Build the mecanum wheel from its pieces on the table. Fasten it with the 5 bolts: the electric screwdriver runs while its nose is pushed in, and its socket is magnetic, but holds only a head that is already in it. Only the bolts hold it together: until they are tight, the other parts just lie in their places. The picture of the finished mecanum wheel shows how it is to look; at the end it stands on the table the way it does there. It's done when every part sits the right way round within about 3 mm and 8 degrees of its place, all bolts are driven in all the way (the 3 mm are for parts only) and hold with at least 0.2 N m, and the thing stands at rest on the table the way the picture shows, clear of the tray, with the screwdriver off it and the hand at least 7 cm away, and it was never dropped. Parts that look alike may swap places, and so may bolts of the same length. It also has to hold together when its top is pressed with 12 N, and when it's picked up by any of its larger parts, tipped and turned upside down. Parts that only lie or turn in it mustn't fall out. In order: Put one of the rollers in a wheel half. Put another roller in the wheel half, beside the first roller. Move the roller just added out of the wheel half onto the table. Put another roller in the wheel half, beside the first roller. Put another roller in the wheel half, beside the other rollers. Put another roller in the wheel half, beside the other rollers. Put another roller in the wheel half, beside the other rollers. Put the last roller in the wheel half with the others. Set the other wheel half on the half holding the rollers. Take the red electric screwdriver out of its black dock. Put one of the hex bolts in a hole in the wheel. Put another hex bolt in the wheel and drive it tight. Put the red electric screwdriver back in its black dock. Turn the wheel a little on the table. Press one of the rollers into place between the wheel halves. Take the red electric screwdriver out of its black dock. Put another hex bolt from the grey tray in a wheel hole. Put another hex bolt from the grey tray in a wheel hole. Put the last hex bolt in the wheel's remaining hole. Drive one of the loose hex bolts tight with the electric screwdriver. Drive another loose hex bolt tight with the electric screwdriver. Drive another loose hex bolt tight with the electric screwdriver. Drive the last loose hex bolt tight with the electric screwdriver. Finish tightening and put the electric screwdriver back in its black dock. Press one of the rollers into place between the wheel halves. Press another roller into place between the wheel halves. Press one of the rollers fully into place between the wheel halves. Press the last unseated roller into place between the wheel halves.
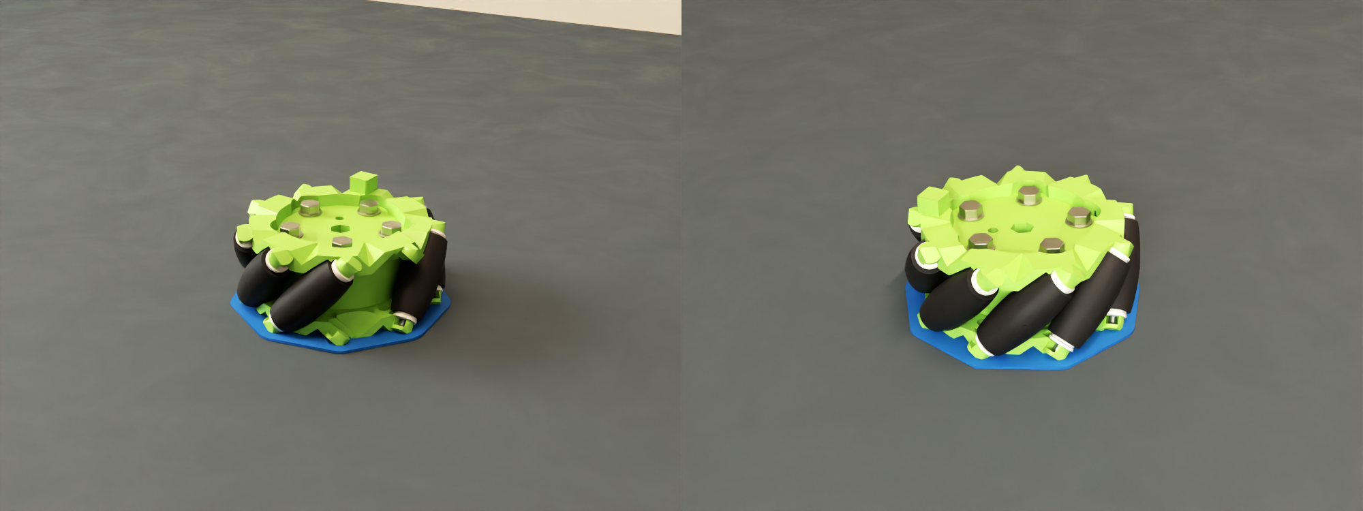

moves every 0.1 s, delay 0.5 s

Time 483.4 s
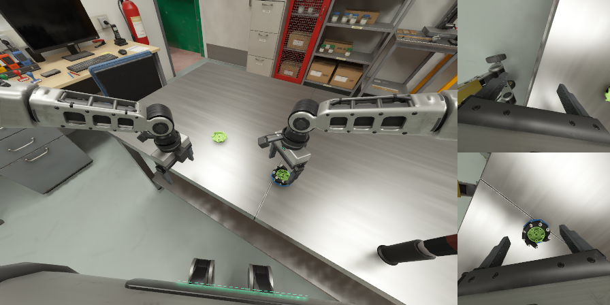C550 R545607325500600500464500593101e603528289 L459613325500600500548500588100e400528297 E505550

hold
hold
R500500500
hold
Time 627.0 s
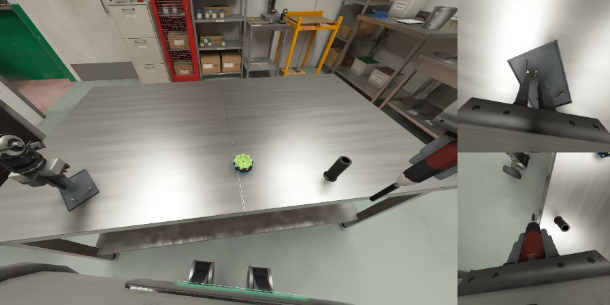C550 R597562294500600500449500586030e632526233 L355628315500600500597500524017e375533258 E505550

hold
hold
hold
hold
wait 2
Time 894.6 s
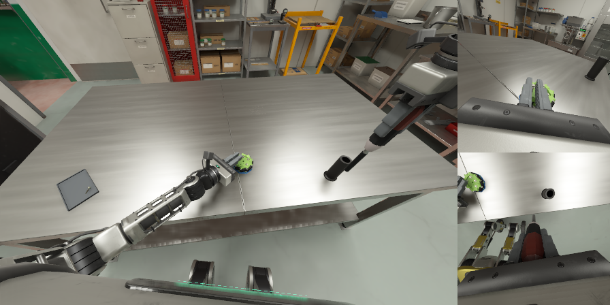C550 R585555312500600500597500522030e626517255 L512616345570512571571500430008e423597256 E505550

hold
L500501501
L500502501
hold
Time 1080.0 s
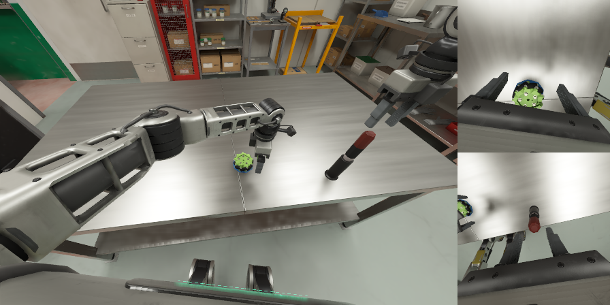C550 R601566331500600499599500512050e623519263 L530618341500600500485500401100e467552307 E505550

L489497491500532500500
L488499490500535500500
L488500490500536500500
L488501490500536500500
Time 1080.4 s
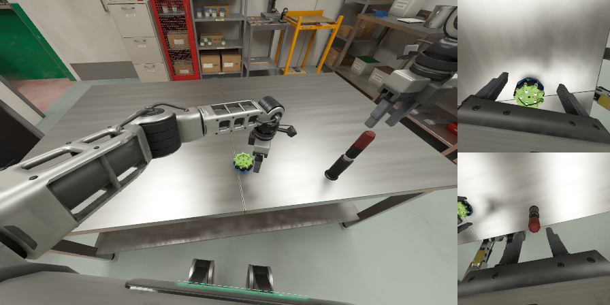C550 R601566331500600499599500512050e623519263 L529616340500600500473500404100e465551307 E505550

L487501489500536500500
L487501490499536500500
L488502491499534500500
L491505492500528500500
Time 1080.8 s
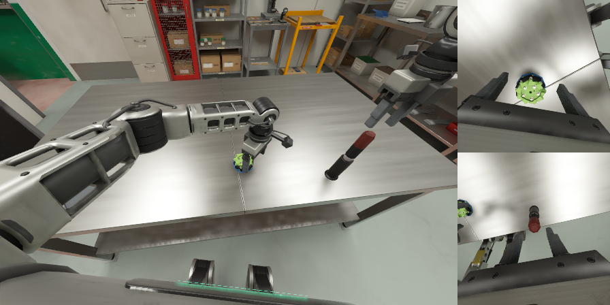C550 R601566331500600499599500512050e623519263 L523615335500600500427500432100e456550310 E505550

L494507493500520500500
L496507496500512501500
L498506498500506501500
L500504500
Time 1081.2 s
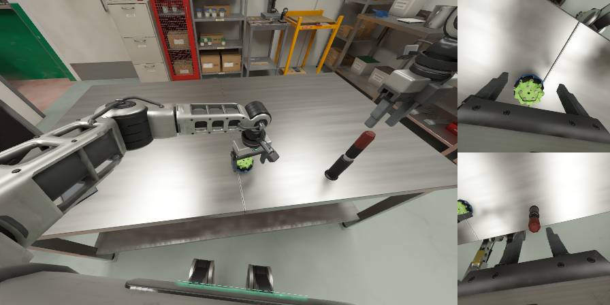C550 R601566331500600499599500512050e623519263 L519615332501600500404501472100e451549310 E505550

hold
L500500500
hold
hold
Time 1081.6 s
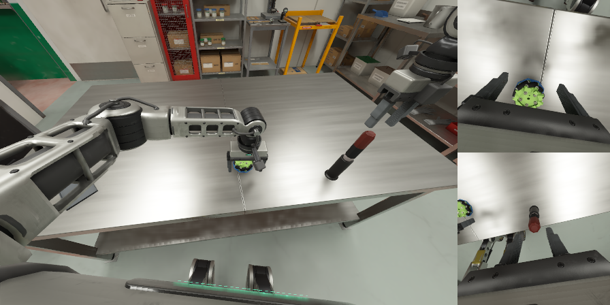C550 R601566331500600499599500512050e623519263 L516618329500600500400500499100e447550310 E505550

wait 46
L500497500500499500500
L500494501500496500500
L499493501500489500500
L498493501500481500500
L497495502500473500500
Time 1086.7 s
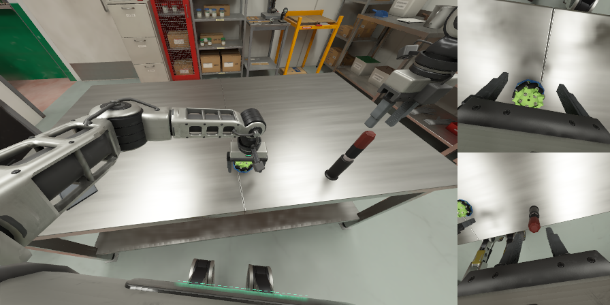C550 R601566331500600499599500512050e623519263 L516618329500600500400500499100e448550310 E505550

L497497503500467500500
L497500503500464500500
L497500503500462500500
L496501503500462500500
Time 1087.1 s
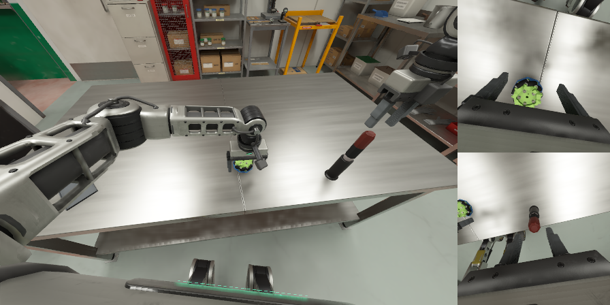C550 R601566331500600499599500512050e623519263 L516616329500600500401500488100e447549311 E505550

L496500503500462500500
L496500503500462500500e496508497
L496500503500462500500
L496500503500462500500
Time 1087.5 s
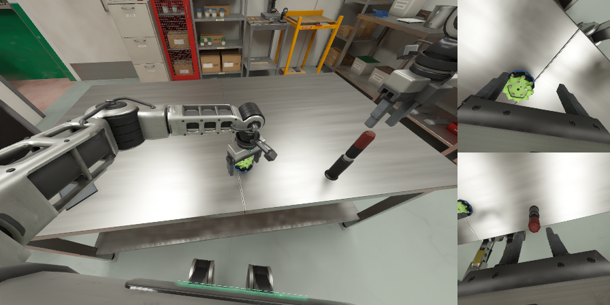C550 R601566331500600499599500512050e623519263 L514615331500600500423500436100e446550310 E505550

L496500504500461500500
L496500504500461500500
L496500503500462500500
L497500502501462500500
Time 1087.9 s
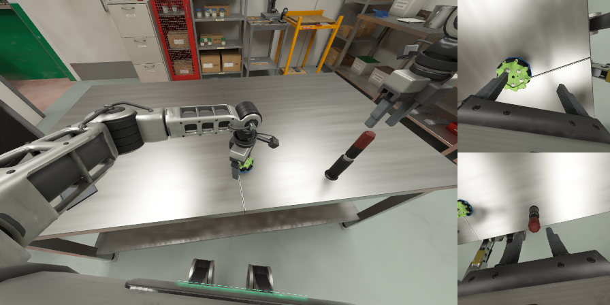C550 R601566331500600499599500512050e623519263 L513615332500600500462500407100e445552310 E505550

L497500502501462500500
L497499503500462500500
L496500503500462500500
L496501503500462500500
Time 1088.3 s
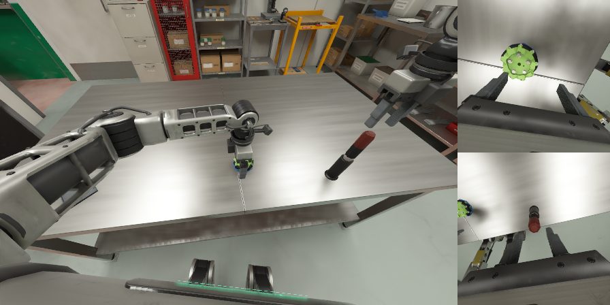C550 R601566331500600499599500512050e623519263 L511615333500600499519499402100e444555309 E505550

L496501503500462500500
L496500503500462500500
L496500503500462500500
L496500503500462500500
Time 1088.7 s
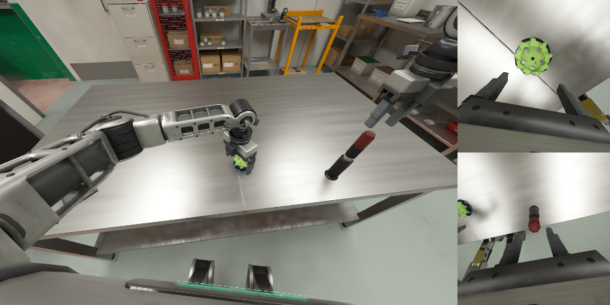C550 R601566331500600499599500512050e623519263 L510615335500600500569500427100e443557308 E505550

L496500503500462500500
L496500503500462500500
L496500503500462500500e501509495
L497500503500462500500
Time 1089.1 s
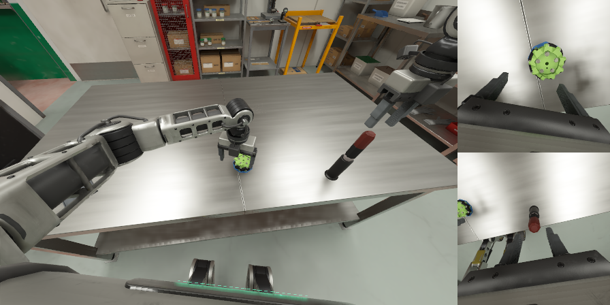C550 R601566331500600499599500512050e623519263 L508615336500600500597500476100e442559307 E505550

L497501502500462500500
L497500503500462500500
L496500503500462500500
L496499503500462500500
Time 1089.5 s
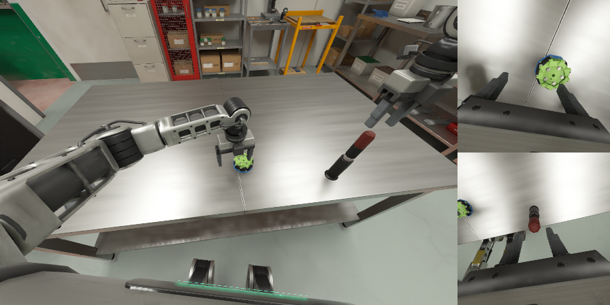C550 R601566331500600499599500512050e623519263 L506615337500600500592500538100e441563305 E505550

L496500503500462500500
L496500503500462500500
L496502503500464500500
L497505503500470500500
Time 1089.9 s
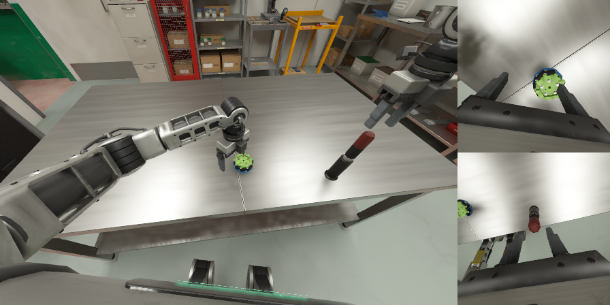C550 R601566331500600499599500512050e623519263 L505615338501600500563500578100e441565304 E505550

L498507502500477500500
L499507501500486500500
L500506500500493500500
hold
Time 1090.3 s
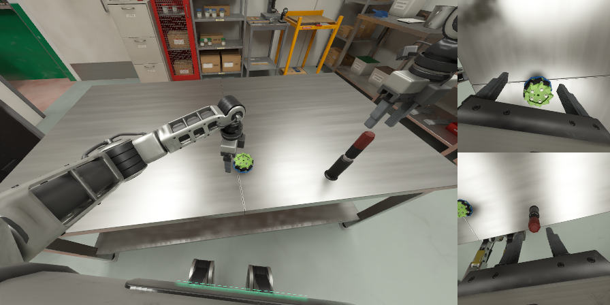C550 R601566331500600499599500512050e623519263 L503615340501600500511500599100e442568302 E505550

L500501500
hold
hold
hold
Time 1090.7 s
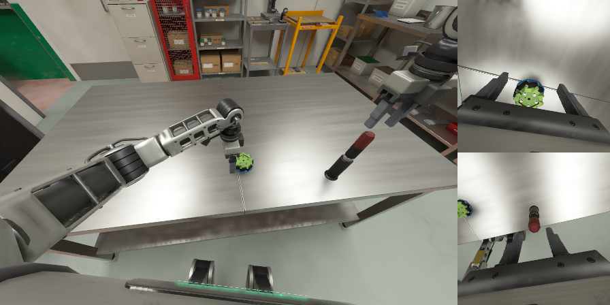C550 R601566331500600499599500512050e623519263 L502618340500600500481500598100e442571300 E505550

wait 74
R499499500500498500478
R496498499499495499500
R491498497497490498475
R484498496496484496500
R477501495494477494495
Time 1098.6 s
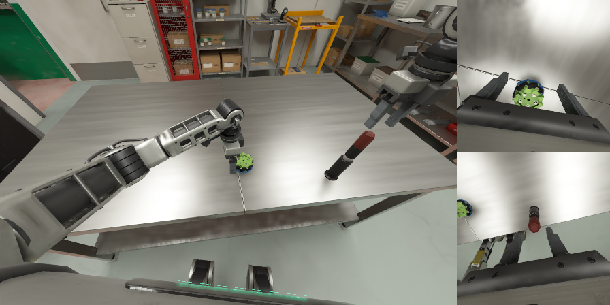C550 R601566331500600499599500512050e623519263 L502619340500600500481500598100e442571300 E505550

R471506494493471492500e488493519
R468513494493467490500
R468519495494466489500
R469525496496465488500 L500501500
